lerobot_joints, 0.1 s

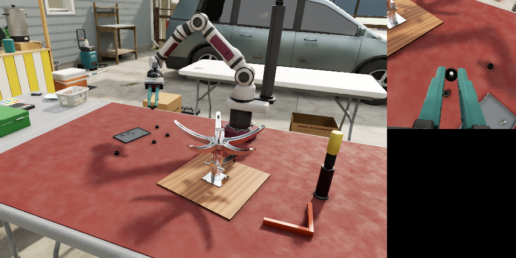R joints 85 40 99 27 89 15, 220 -344 170, 75 32 -58, 40 -92 0, 18. Camera 1217 218 557, -86 -32 -40, -36 93 3
{"j1.pos": 84.8, "j2.pos": 39.8, "j3.pos": 98.6, "j4.pos": 27.1, "j5.pos": 88.6, "j6.pos": 14.9, "grip.pos": 22}

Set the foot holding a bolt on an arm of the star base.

{"j1.pos": 78.3, "j2.pos": 38.7, "j3.pos": 96.6, "j4.pos": 22.5, "j5.pos": 93.9, "j6.pos": 13.6, "grip.pos": 12}
